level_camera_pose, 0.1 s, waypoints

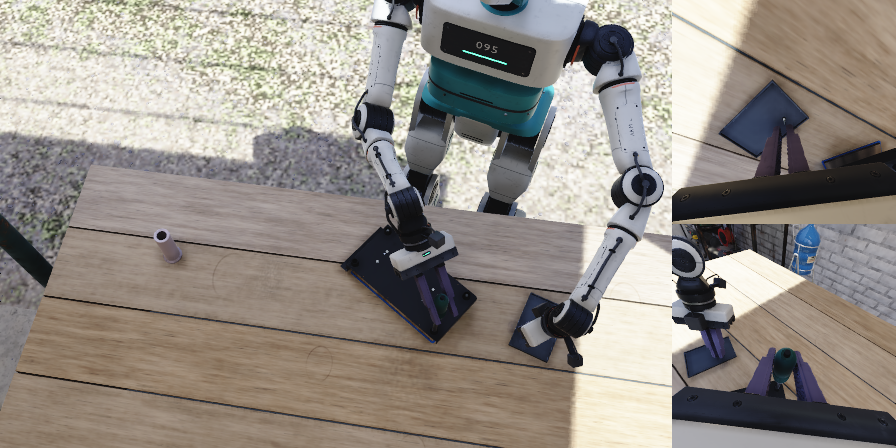R 173 1446 518, 32 68 -66, -90 0 -43, 31. L 386 1626 543, -13 96 25, -89 0 -47, 10. Base. Camera 1661, -3 89 45, 100 4 0
R543861380532568434410500457031 L597907386487596525411500453010 B500500500

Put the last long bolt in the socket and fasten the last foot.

R543864380531569435410500457021 L597907386487596525411500454013
